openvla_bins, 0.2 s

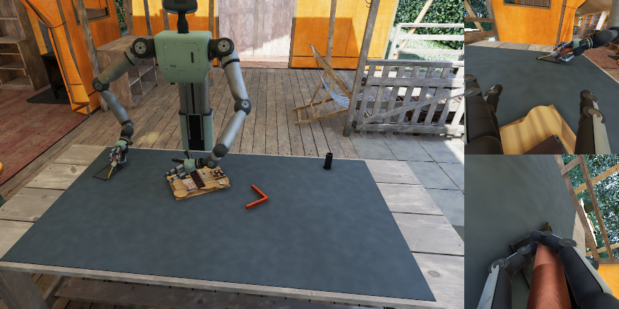R -686 48 1754, -10 84 -53, -49 -51 -71, 24, tips 0 -13 142, 23 -9 143, 0 29 147, -23 -1 145. L -334 70 1620, -97 13 19, 10 -51 85, 126, tips 0 76 145, 23 -102 130, 0 -74 147, -23 -102 129. Base. Camera 987, 0 -86 -52

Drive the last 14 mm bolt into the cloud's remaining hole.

127 129 128 131 108 142 19 128 128 128 128 128 128 128 128 128 128 128 128 128 128 128 128 128 128 255 128 128 128 128 128 128 128 128 128 128 128 128 128 128 128
